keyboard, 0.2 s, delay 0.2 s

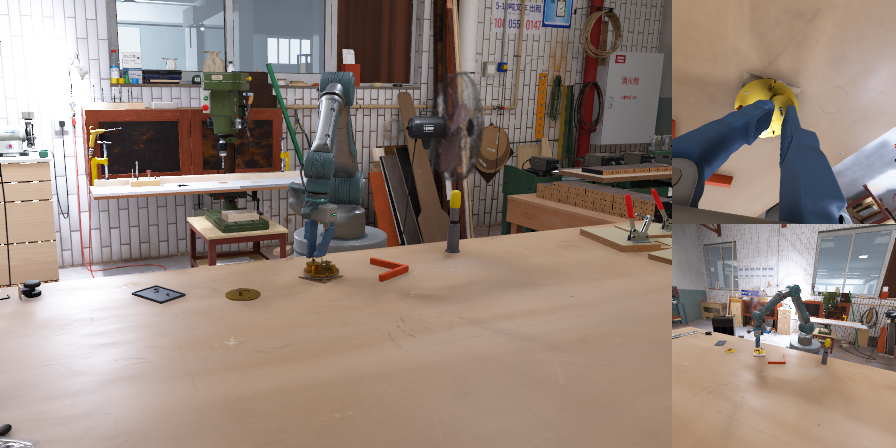R -59 465 1722, -7 100 4, -81 -8 58, 14. Base. Camera 534, 0 22 98, 100 -1 0

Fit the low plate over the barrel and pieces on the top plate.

> r10
